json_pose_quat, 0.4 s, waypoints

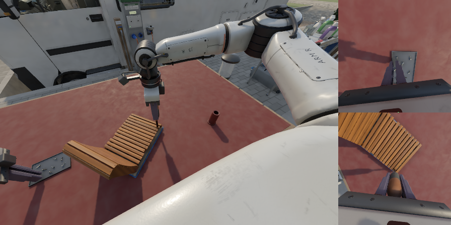R 463 -116 147, 0 0 -100, 95 -30 0, 33. L 453 409 34, 1 -5 -100, 97 26 0, 8. Base. Head -25 50. Camera 139 -33 546, 58 -27 -77, -42 -91 0
{"right": {"position": [0.463, -0.116, 0.147], "rotation": [0.001, 0.808, 0.590, 0.001], "gripper": 0.033}, "left": {"position": [0.453, 0.409, 0.034], "rotation": [0.021, 0.607, 0.794, -0.016], "gripper": 0.008}, "base": [0.000, 0.000, 0.000], "head": [-0.438, 0.872]}

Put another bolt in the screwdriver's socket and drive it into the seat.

{"right": {"position": [0.463, -0.115, 0.160], "rotation": [0.001, 0.808, 0.590, -0.001], "gripper": 0.000}, "left": {"position": [0.464, 0.415, 0.022], "gripper": 0.009}}
